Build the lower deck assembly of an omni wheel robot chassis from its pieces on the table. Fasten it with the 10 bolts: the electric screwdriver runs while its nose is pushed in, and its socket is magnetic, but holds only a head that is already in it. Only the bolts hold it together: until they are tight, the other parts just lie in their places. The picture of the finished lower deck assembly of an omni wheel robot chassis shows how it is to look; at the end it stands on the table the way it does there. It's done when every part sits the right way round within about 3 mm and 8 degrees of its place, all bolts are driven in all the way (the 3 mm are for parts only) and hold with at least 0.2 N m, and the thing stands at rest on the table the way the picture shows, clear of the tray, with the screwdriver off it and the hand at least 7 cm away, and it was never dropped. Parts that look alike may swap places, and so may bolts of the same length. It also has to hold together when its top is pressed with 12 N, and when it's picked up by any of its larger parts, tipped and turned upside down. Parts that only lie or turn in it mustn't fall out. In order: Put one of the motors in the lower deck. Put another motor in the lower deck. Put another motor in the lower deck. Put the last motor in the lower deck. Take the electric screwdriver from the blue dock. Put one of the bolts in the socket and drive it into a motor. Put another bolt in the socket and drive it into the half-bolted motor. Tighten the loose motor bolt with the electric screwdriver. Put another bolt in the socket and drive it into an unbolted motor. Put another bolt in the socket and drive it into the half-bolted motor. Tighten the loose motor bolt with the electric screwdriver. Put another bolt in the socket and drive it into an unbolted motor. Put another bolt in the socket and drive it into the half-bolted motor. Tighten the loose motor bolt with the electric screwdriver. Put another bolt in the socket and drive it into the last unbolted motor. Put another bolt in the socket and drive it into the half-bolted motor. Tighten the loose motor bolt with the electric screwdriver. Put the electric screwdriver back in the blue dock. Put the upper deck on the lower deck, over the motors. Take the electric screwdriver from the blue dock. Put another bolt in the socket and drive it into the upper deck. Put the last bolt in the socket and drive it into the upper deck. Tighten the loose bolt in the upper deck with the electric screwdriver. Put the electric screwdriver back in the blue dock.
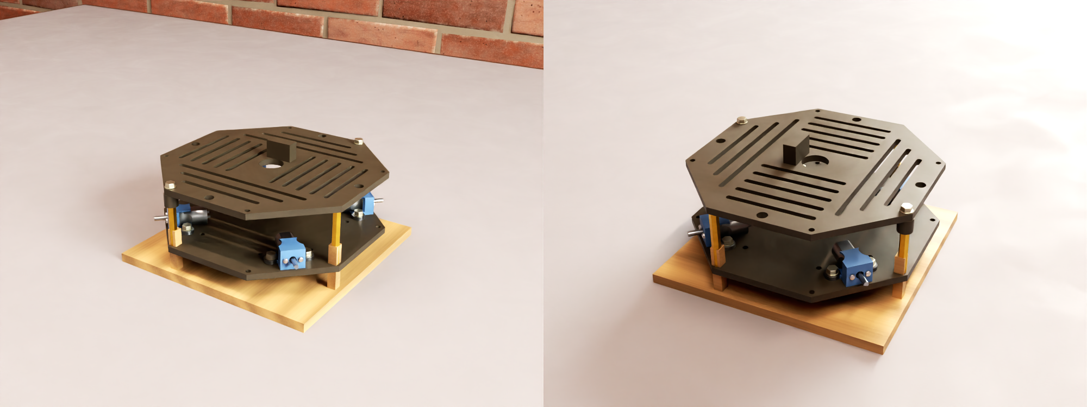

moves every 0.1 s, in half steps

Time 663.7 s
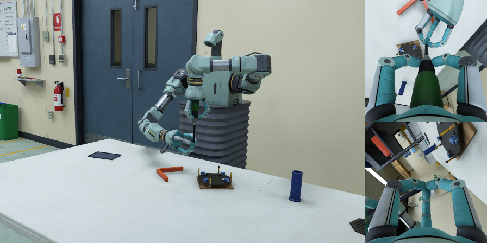C510 R517597642581510442547549574000t500493633i507504633m494505633e456592746 L517566641500600501463499593024t500520631i515489631m481493632e587505642

L501490504t501485490
L501476504t501485490
L501462504t501485490
L501452504t501485490
R499498504 L501450504t501485490
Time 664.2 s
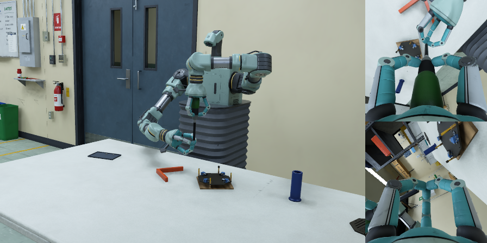C510 R517596641581510442547549574000t500493633i507504633m494504633e456592746 L517562641500600501459499591024t500520631i515489632m481493632e588502643

Rt500504497i494497496m505496496 L501462504t501485490
L500476502t501485490
Lt501485490
Lt501485490
Lt501485490
